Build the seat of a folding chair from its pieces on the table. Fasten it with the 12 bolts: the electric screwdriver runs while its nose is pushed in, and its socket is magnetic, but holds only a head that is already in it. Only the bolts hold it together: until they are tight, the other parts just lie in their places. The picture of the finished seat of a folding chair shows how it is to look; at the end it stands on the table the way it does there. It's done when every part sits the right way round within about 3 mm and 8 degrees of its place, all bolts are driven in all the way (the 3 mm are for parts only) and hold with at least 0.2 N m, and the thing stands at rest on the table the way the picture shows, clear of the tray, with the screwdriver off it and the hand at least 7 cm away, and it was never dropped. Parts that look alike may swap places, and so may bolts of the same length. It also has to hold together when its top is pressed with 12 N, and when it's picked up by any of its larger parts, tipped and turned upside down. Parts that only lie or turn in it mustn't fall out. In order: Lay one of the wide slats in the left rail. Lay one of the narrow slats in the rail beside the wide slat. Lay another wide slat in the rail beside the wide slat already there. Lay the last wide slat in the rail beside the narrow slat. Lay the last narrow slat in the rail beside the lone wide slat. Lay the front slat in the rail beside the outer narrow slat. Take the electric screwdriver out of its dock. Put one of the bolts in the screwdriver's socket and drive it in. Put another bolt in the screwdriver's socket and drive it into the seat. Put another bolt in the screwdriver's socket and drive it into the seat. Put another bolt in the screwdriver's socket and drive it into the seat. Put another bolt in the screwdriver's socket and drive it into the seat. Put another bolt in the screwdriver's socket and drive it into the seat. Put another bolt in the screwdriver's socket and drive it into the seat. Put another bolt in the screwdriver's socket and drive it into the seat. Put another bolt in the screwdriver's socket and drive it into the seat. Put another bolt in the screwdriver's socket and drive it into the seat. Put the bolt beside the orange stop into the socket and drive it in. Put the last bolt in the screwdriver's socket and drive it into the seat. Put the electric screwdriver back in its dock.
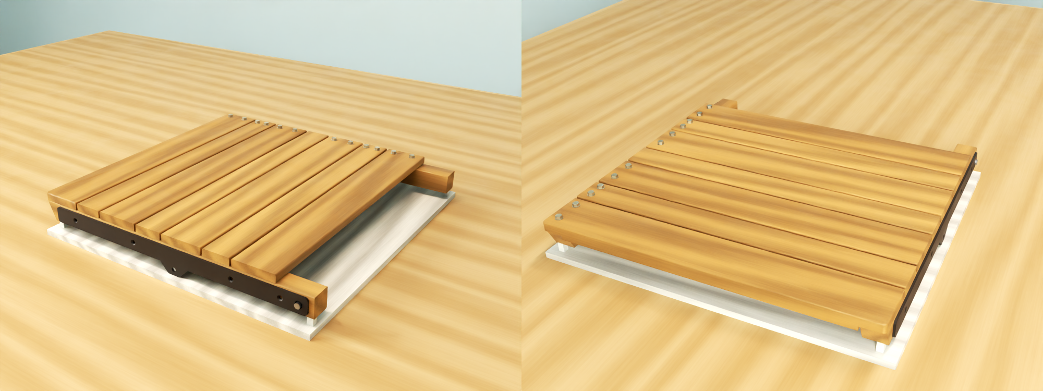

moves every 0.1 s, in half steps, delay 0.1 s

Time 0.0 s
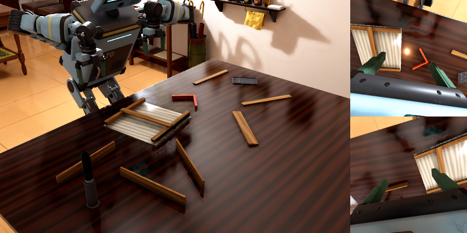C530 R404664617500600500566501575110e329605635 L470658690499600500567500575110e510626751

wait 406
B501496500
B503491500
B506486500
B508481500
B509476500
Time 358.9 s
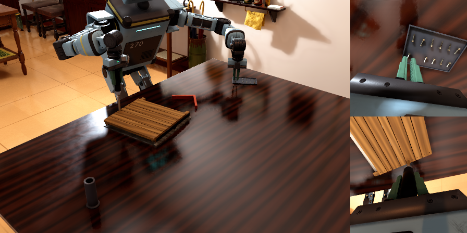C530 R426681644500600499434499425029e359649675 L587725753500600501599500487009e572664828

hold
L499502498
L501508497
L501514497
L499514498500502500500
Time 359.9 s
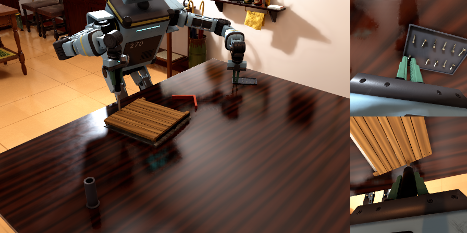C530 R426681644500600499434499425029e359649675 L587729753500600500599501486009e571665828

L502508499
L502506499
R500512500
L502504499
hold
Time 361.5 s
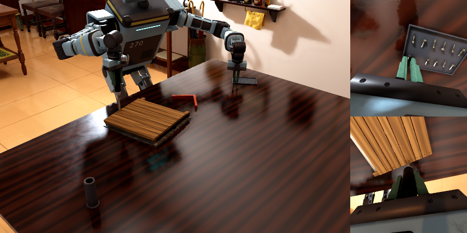C530 R426682645500600499434499425029e359648676 L587728753500600500599501486009e570669828

hold
L500506500
L500506500
hold
L499504498
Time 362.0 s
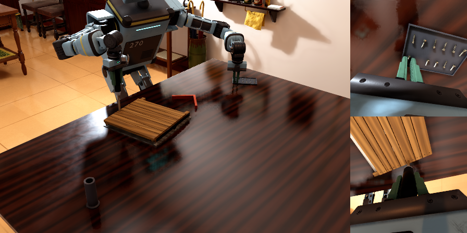C530 R426682644500600499434499425029e359648676 L588730753500600500599500486009e570670828

hold
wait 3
L499504498500500500497e494524499
hold
L502504499
L502504499500500500497
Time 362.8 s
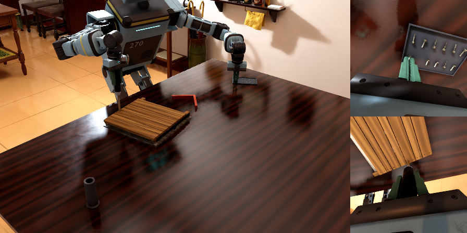C530 R426682645500600499434499425029e359649676 L587730752500600500599500486003e569673827

hold
hold
L500504500500500500504
hold
hold
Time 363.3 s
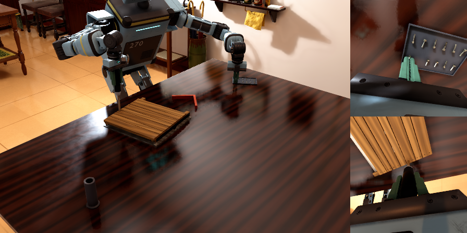C530 R426682645500600499434499425029e359649676 L588730752500600500599500486002e569673827

hold
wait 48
Le503486498
Le508472497
Le509468499
Le508470497
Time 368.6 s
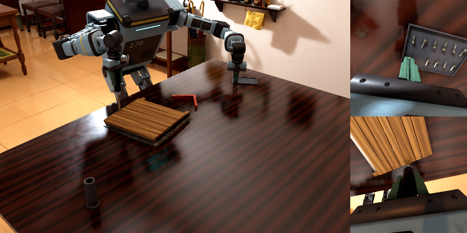C530 R426682645500600499434499425029e359648676 L588730752500600500599500486002e570668827

Le507470496
Le507470496
Le506470494
Le506472494
hold
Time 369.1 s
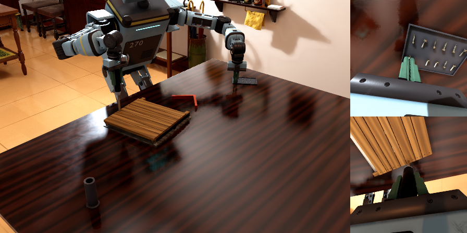C530 R426682645500600499434499425029e359648676 L587730753500600500599500486002e572661827

hold
hold
hold
hold
hold
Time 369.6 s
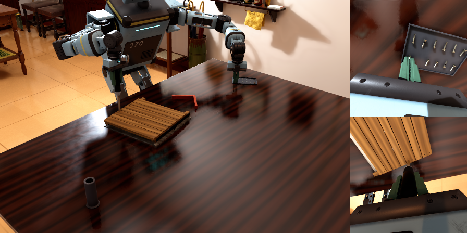C530 R426682645500600499434499425029e359648676 L587730753500600500599500486002e572659826

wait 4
R500508500 L499498498
R502502499 L499490498
R502492499 L499478498500502500500
R503480501 L496470498498506501500
R513464508 L487466492495516503500
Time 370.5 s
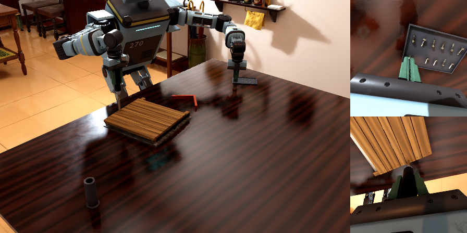C530 R426681644500600499434499425029e360648675 L587727752500600500599501485002e572658827

R525448520e522472493 L480464487490530507500
R541448530e528456491 L469474482485544510500
R557452539e535446492 L464484478480554510500
R566458546e544450491 L458494480479558509500e502510513
R569458548e548450493 L459486474476558506500
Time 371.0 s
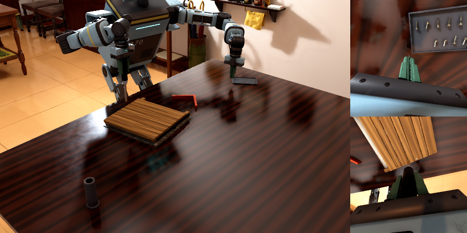C530 R438667653500600499434500425029e369636673 L579719747490599487584502445002e572655830

R564466547e548456497 L457496478476560506500
R563460545 L461484473470560505500e499510510
R562472548 L459496477471560502500
R570472552e554458503 L461488473466560499500
R570484552 L460498478467558497500
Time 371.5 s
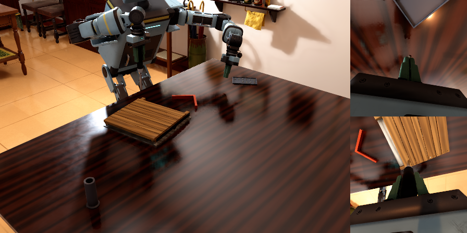C530 R454659665500600499434500425029e380627672 L568717741477594473546487412002e572658832

R573476550 L463488479466554496500
R578478554e572472508 L460490478463552495500
R580484557 L456492476460554493500
R579492556 L455490479458554491500
R580502553 L455488479459552488500
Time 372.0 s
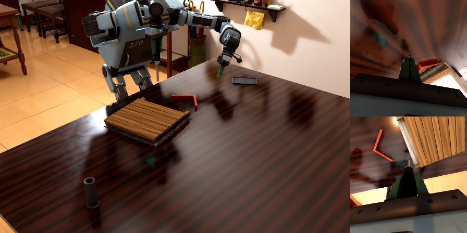C530 R475654680500600499434499425029e399619675 L557714735464583458497454411002e571662834

R578504554 L459488477458548487500
R578504557 L462492475455544486500
R575508556 L462492475454544485500
R573516553e568496532 L459492477453544483500
R567518547 L457492478449542481500e496524501
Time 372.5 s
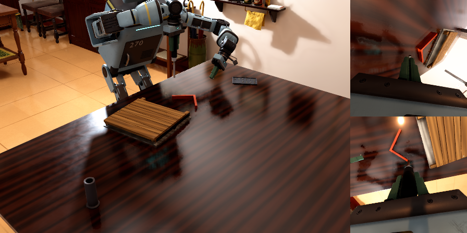C530 R496656695500600499434500425029e420618681 L546712728452569445456428447002e570668835

R561516542 L457492478448540479500
R547512532 L460490478450536478500
R532514520 L461494480450532478500
R515510509 L463494479447530477500
R505508504 L461492477446530476500
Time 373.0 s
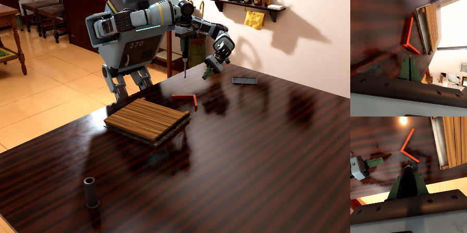C530 R509661703500600499434500425029e434618688 L535710722444551435431427503002e568676835

R501504502 L460492478444528472500
L460494478444526472500
L461494480444522472500
L461494480445518474500
L461494477445516474500
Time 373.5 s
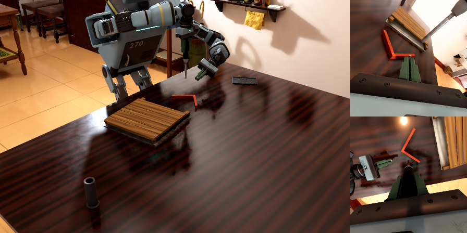C530 R509662704500600499434500425029e435619688 L525708716437530428423462551002e562689833

L459494474448514474500
L458496472458510480500
L460498471471506485500
L465498472485502491500
L475496476
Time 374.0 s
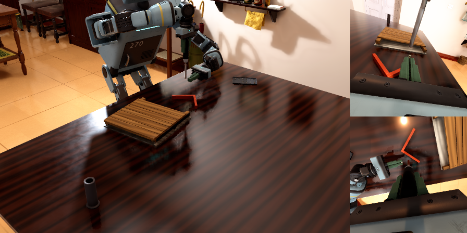C530 R509662704500600499434500425029e435619688 L514706709434514426425499566002e553702827

L485498484499500498500
L493500490
L497500495
hold
hold
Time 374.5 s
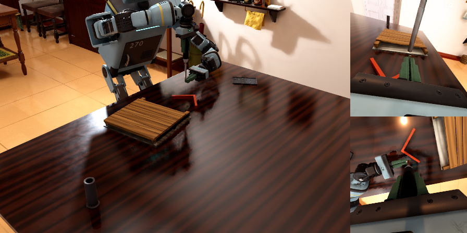C530 R509662704500600499434500425029e435619688 L511706705434514426425501566002e552703823

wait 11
L499500498
L497500495
L496500493
L497500495
L497500495
L497500495
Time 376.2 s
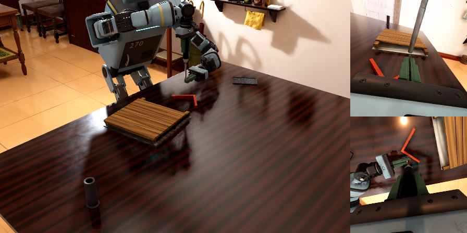C530 R509662704500600499434500425029e435619688 L510706704434514426425500566002e552703822

L496498493
L496498493
L498498497
L500498500
L501496502
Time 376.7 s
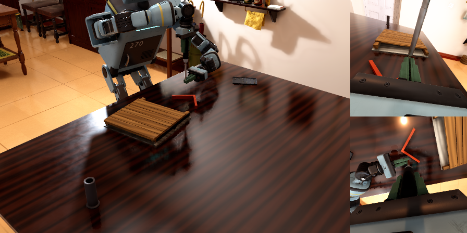C530 R509662704500600499434500425029e435619688 L509706703434514426425501566002e552703820

L501494502
L500492500
L499490498
L499488498
L500482500
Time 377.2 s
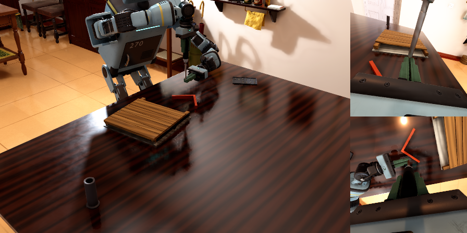C530 R509662704500600499434500425029e435619688 L509704703435515426425500566002e552701820

L500484500
hold
hold
L500494500497500502500
L500496500
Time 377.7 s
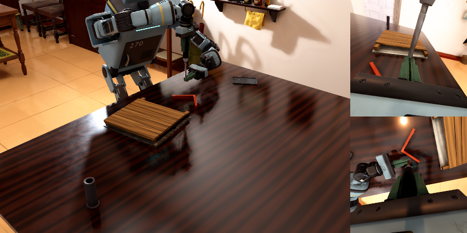C530 R509661704500600499434499425029e435619689 L509703703434515426425501566002e553701820

L499500498
hold
L500498500
hold
hold
hold
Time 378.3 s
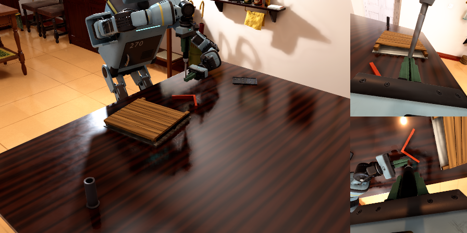C530 R509661704500600499434499425029e435619688 L509703703434514426425501566002e552701820

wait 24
L500498500500500500514
L500498500500500500507
hold
hold
L501502502
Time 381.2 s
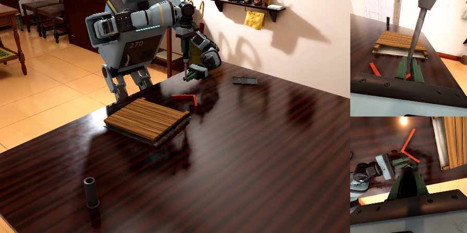C530 R509662704501600499434500425029e435619688 L509703703434514426425501566011e553701820

R498498501 L504502507
R497496502 L510502512
R496494501 L524502525506500498500
R492492495 L540506539514498496500
R487492492 L558510548525498491500
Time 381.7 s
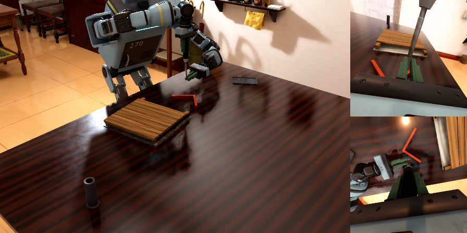C530 R509661704501600500434500425029e434619688 L514703708435518426425499566008e556698825

R481490486 L567514555533498488500
R469492475 L573512557538494485500e546424542
R458494468 L574512559541494483500
R448498460 L577512560543492482500
R439500454 L577518560544490483500
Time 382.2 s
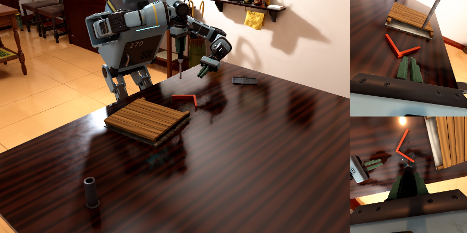C530 R501660698501600499434500425029e428618684 L532706722442548434421488560008e565683834

R433500453 L580518560541490483500
R431498452 L580518560540490481500
R428498449 L578516561540488481500
R429498446 L575516561537488480500
R433498448e431504485 L578518561536486479500
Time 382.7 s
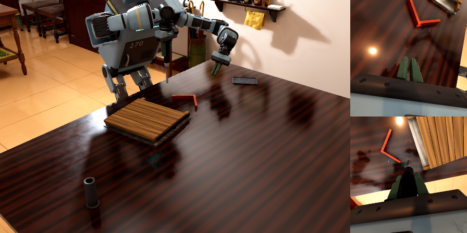C530 R483660684501600499434500425029e410621676 L553711739459578453413481545008e569671840

R434500450 L583520561538486478500
R432502451 L584520563538484478500
R428506449 L581520566537484476500
R430504450 L581518566536484474500
R430506455 L576520565534484475500
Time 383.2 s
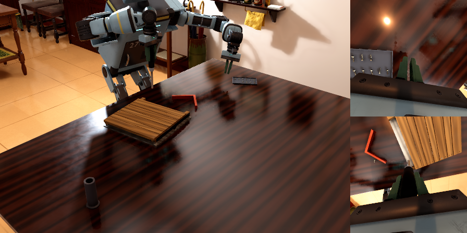C530 R464661670500600499434500425029e391624673 L576716756483596479404489526008e570664843

R434508454 L565526556528486477500
R435510452 L552530543521490481500e502494499
R432510451e441512508 L532534524514494489500
R428510451 L517532511507496493500
R430510450 L505524504
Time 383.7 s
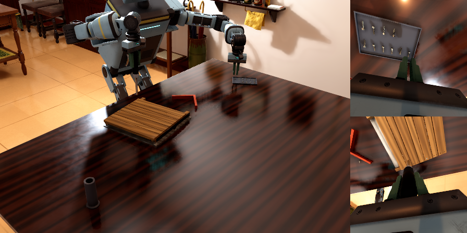C530 R443665656500600499434500425029e371629674 L590724768500600499401500514008e571663843

R432512451 L501514502
R434510450 L500506500
R438512452 L500502500
R449516462
R460520471
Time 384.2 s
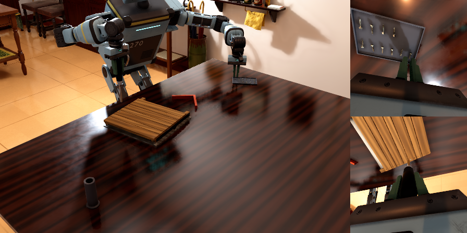C530 R427668644500600500434500425029e362633676 L590726768501600499401501514008e571664842

R475522483
R485522491
R493516497
R499508498
hold
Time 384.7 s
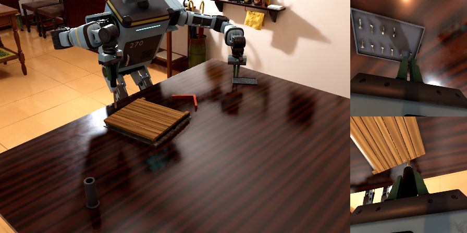C530 R422674640500600499434500425029e357636677 L590726768501600499401501514008e571664843

R501500502
hold
hold
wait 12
R502502499
R502508499
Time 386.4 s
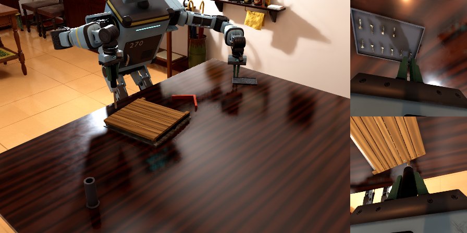C530 R422674640500600499434500425029e357637677 L590726768501600499401501514008e571664843

R502512499
R502512496
R502510496
R502506499
R500502500
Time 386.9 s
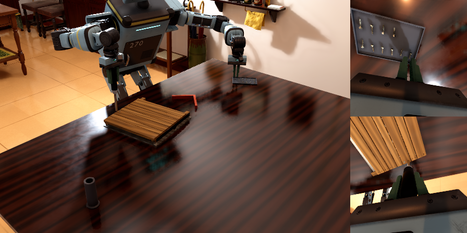C530 R423677640500600500434500425029e358638677 L590726768501600499401501514008e571664843

R498502501
hold
R500500500
R500502500
R501502502
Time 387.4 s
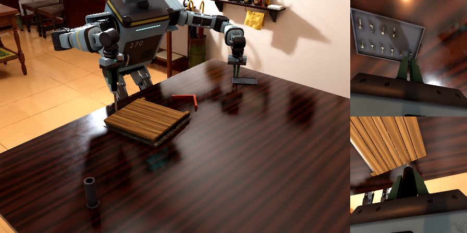C530 R423678640500600499434500425029e357638677 L590726768501600499401501514008e571664843

hold
R500500500
R500502500
R500502500
R500502500
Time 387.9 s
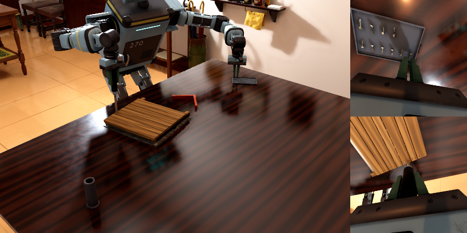C530 R423679640500600499434500425029e357638677 L590726768501600499401501514008e571664843

R500502500
hold
R500502500
hold
R501502502
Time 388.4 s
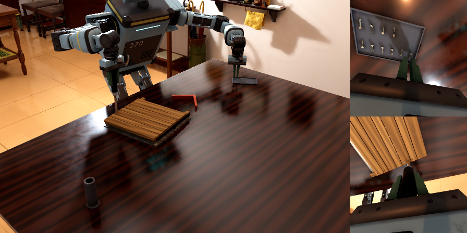C530 R423680640500600499434500425029e357639677 L590726768501600499401501514008e571664843

hold
R500500500
R500500500
R500500500
hold
hold
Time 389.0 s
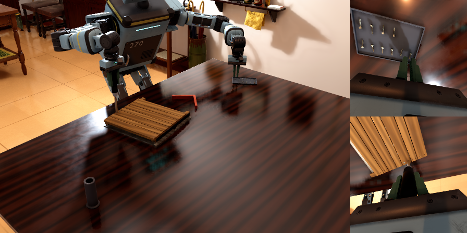C530 R423681640500600499434500425029e357639677 L590726768501600499401501514008e571664843

hold
hold
R500502500
R500508500
R500508500
R500510500
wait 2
